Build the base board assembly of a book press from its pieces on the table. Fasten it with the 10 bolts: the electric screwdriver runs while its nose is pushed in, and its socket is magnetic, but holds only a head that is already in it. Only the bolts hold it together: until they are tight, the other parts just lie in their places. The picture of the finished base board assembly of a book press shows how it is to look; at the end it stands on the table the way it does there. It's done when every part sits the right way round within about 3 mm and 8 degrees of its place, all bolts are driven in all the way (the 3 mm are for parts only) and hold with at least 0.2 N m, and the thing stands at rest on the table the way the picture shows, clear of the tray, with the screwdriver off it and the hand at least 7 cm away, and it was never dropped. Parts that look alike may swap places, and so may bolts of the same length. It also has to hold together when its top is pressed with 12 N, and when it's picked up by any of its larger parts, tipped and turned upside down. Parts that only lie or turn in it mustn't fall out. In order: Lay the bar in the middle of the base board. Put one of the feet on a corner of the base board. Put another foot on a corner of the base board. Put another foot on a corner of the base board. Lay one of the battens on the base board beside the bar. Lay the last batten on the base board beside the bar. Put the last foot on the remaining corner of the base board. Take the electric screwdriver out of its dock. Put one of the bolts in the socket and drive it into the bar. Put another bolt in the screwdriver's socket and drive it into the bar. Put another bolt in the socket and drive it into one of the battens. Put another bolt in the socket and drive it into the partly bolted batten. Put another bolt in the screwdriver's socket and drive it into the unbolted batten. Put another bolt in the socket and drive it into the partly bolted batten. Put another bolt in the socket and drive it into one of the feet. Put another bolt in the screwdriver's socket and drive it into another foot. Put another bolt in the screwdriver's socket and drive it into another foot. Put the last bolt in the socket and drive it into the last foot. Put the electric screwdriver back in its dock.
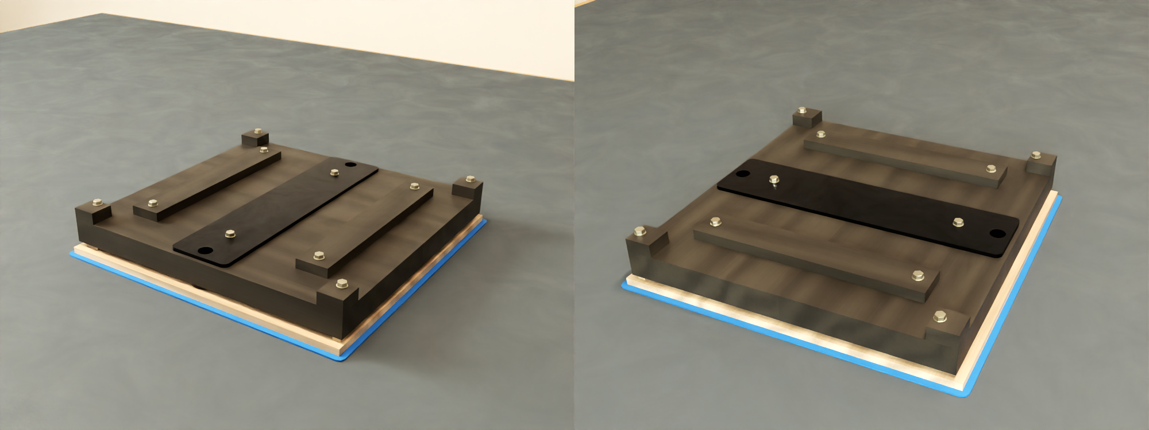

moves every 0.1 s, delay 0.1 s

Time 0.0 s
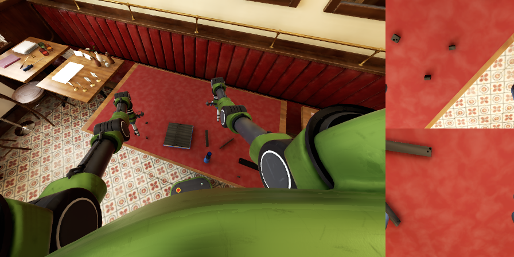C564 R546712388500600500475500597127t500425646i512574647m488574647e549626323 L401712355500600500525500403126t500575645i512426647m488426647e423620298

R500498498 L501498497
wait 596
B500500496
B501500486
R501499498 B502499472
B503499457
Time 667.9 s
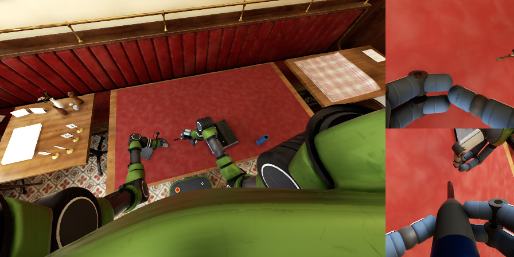C564 R491705331429569510435429529019t500482627i512520631m488516630e557656252 L452731330544582538586475455000t500508630i512493631m488493631e442655244

R550490537507472472500 L445505481492503526500
R551491537508472471500 L445505481492503526500
R552491536508471471500 L445504481492502527500
R552491535508471471500 L445503480492502526500
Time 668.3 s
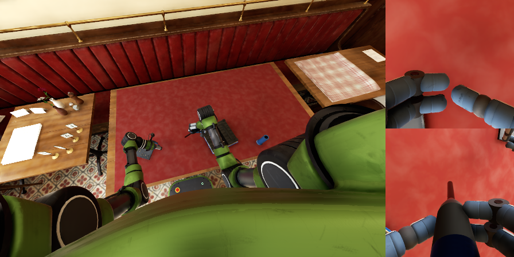C564 R506702342449586498414449502019t500482627i512520631m488516630e552656263 L435733324522593530588494454002t500510630i512491631m488491631e442655242

R552491535508471471500 L445503480491502526500
R551493535508472471500 L446503480491503526500
R547496532508474473500 L450503482492503524500
R537503525506479478500 L459503485494502521500
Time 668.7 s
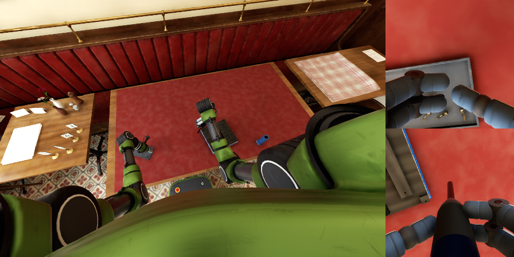C564 R522701353477597495407477471019t500482627i512520631m488516630e550655271 L418735318498598521586513451002t500510630i512491631m488490631e442655241

R525507516505484484500 L469503489495501516500
L482502493497501510500
R506504503502495495500 L491500496
hold
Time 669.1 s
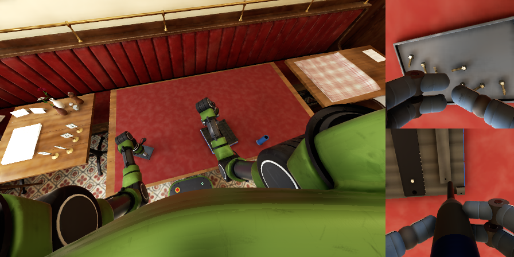C564 R532702360497600499412497452019t500482627i512520631m488516630e549655272 L406736314480597515582525448002t500510630i512491631m488490631e442655240

hold
hold
Rm500488491
hold
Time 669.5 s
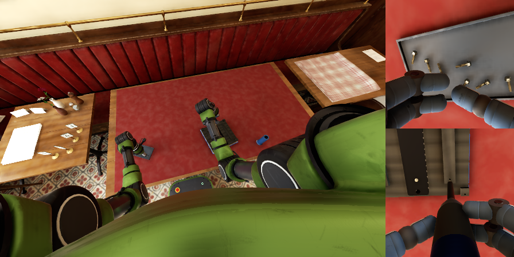C564 R533703360499600499413499451019t500482627i512520631m488516630e549655272 L405736313478596515581526448002t500510630i512491631m488490631e442655240

hold
hold
hold
hold
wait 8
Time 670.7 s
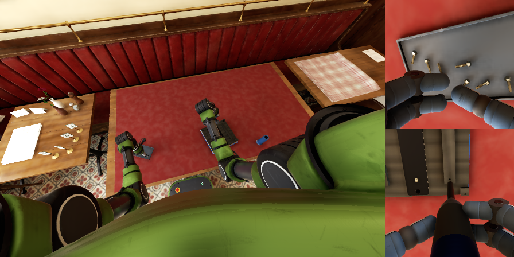C564 R533703360499600499413499451019t500482627i512520631m488516629e549655272 L405736313478596515581526448002t500510630i512491631m488490631e442655240

hold
R501499498t500515491i500486493m500490495
R501500497
R502501497
R501502497
R501503498
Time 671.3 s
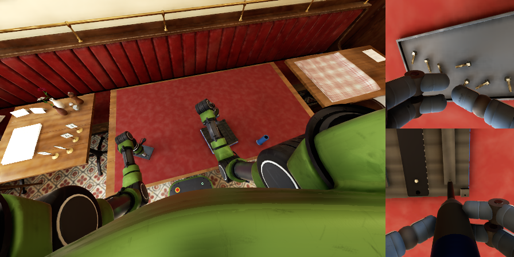C564 R533703360499600499413499451019t500482627i512520631m488517630e549655271 L405736313478596515581526448002t500510630i512491631m488490631e442655240

R500503498
R500503499
R500503499
R501503499
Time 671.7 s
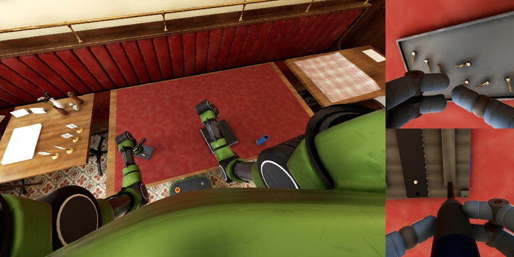C564 R533704360499600499413499451019t500482627i512520631m488517630e549655271 L405736313478596515581526448002t500510630i512491631m488490631e442655240

hold
hold
hold
hold
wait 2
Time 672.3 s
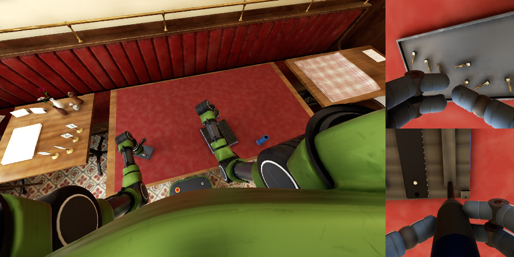C564 R533705360499600499413499451019t500482627i512520631m488517630e550655271 L405736313478596515581526448002t500510630i512491631m488490631e442655240

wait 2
R500499499
R500501499
R500504499
R500507499
R500508499t500513492i500487494m500491495
R500508499t500511494i500489495m500493496
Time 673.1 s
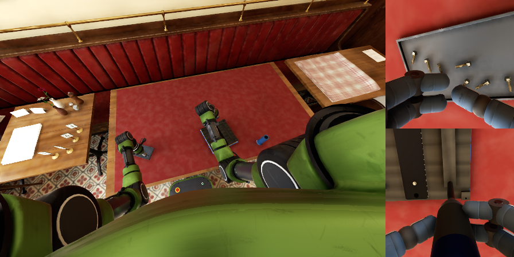C564 R533707360499600499413499451019t500482627i512520631m488517630e550655271 L405736313478596515581526448002t500510630i512491631m488490631e442655240

R501509499t500510495i500490496m500494497
R501510499t500509496i500491496m500495497
R501509499t500508497m500495498
R501508499i500491497m500495498
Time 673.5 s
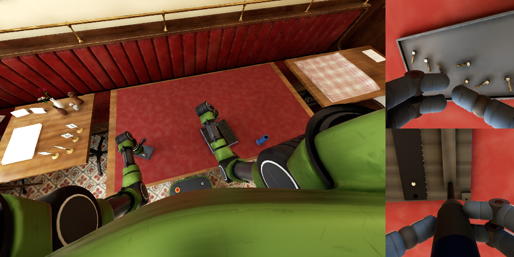C564 R533708360499600500413499451020t500482627i512520630m488517629e550655271 L405736314478596515581527448002t500510630i512491631m488490631e442655241

R501509498
R501510498t500508496
R501510498
hold
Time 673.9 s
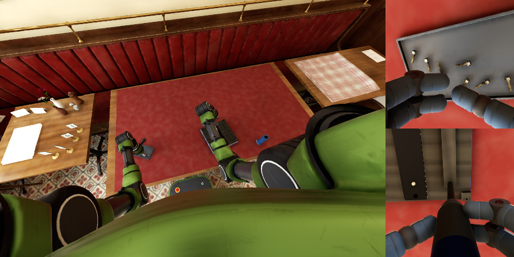C564 R533709361499600500413499451020t500482627i512520630m488517629e550655272 L405736314478596515581526448002t500510630i512491631m488490631e442655242

R501510498t500509496i500490497m500494498
R501511498
hold
hold
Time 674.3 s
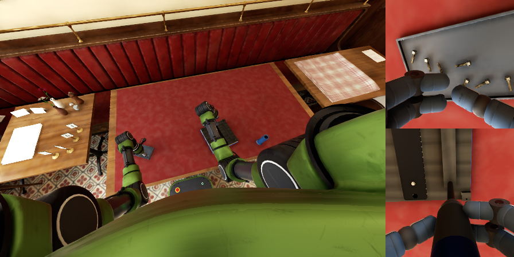C564 R533709361499600500413499451020t500482627i512520630m488517629e549655273 L405736314478596515581527448002t500510630i512491631m488490631e442655242

hold
hold
Rt500512494i500488495m500492497
Rt500517489i500483492m500487494
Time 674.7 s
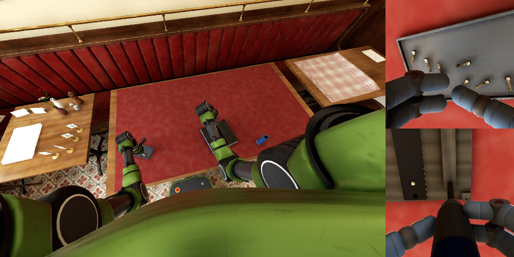C564 R533709361499600500413499451020t500482627i512520630m488517629e549655273 L405736314478596515581527448002t500510630i512491631m488490631e442655242

Rt500518489
Rt500518489
hold
hold
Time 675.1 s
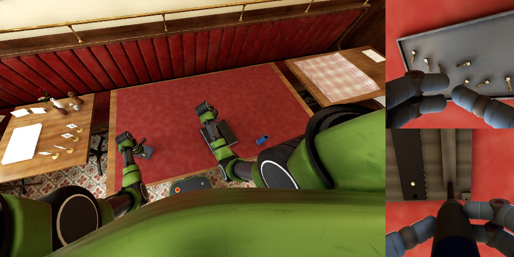C564 R533709361499600499413499451019t500483627i512520630m488516629e549655272 L405736314478596515581526448002t500510630i512491631m488490631e442655242

hold
hold
hold
hold
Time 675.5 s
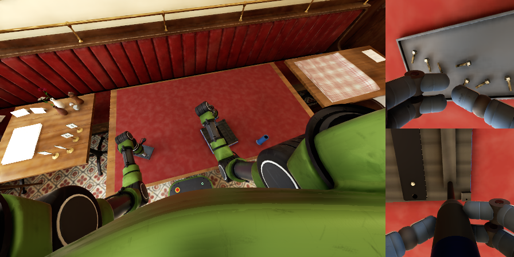C564 R533709361499600499413499451019t500483627i512520630m488516629e549655272 L405736314478596515581526448002t500510630i512491631m488490631e442655242

R501510498
hold
hold
R502510498
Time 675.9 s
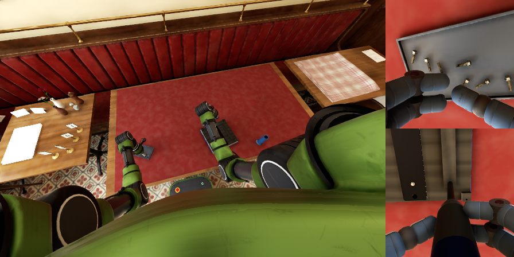C564 R533709361499600499413499451019t500483627i512520630m488516629e549655272 L405736314478596515581527448002t500510630i512491631m488490631e442655242

hold
R502511498t500517489
hold
hold
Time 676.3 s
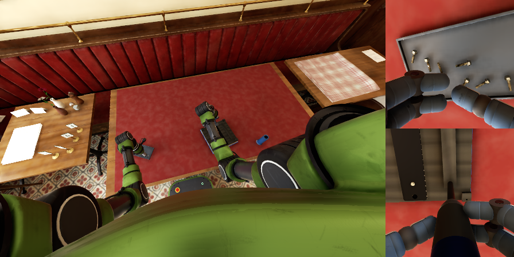C564 R533710361499600499413499451019t500483627i512520630m488516629e549655273 L405736314478596515581527448002t500510630i512491631m488490631e442655242

L501500500
hold
hold
hold
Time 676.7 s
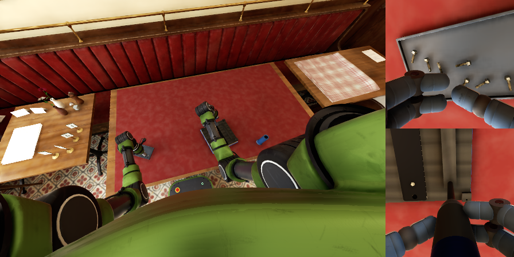C564 R533710361499600499413499451019t500483627i512520630m488516629e549655273 L405736314478596515581527448002t500510630i512491631m488490631e442655242

hold
hold
R501511498
hold
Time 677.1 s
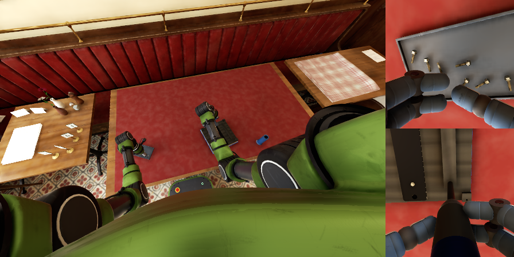C564 R533710361499600499413499451019t500483627i512520630m488516629e549655272 L405736314478596515581526448002t500510630i512491631m488490631e442655242

hold
hold
hold
hold
